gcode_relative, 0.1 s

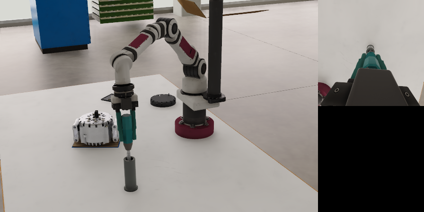R 398 338 955, 1 16 -99, 99 -11 0, 31. Camera 748 1583 1561, -32 -87 -36, -93 36 -2

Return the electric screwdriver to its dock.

G91 G1 X0.2 Y-0.1 Z-7.9 A0.0 B0.0 C0.0 S0.4
